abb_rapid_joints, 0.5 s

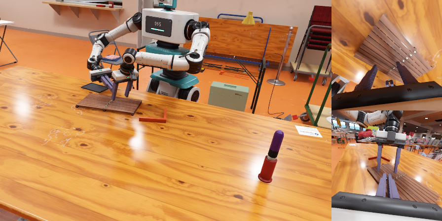R joints 42 50 -70 94 -40 35 -90, 461 -37 66, 16 94 -30, 98 -18 -3, 6. L joints 67 29 -74 89 -95 77 135, 475 42 50, -6 -37 -93, 99 -17 0, 71. Torso joints 322. Base. Camera 1262 975 570, -71 -55 -44, -64 77 7
T_ROB_R: MoveAbsJ [42.5,49.6,-70.0,94.4,-40.2,35.3,-89.9], vmax, fine, tool0;
T_ROB_R: g_MoveTo 6.0;
T_ROB_L: MoveAbsJ [66.6,29.3,-74.3,88.9,-95.1,77.3,135.1], vmax, fine, tool0;
T_ROB_L: g_MoveTo 70.8;
Set_torso [322.4];
Set_base [0.0,0.0,0.0];

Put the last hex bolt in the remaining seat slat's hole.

T_ROB_R: MoveAbsJ [41.4,46.6,-70.4,91.3,-38.8,35.1,-94.7], vmax, fine, tool0;
T_ROB_R: g_MoveTo 0.1;
T_ROB_L: MoveAbsJ [67.0,29.3,-74.2,89.1,-94.9,77.8,135.4], vmax, fine, tool0;
Set_torso [317.7];
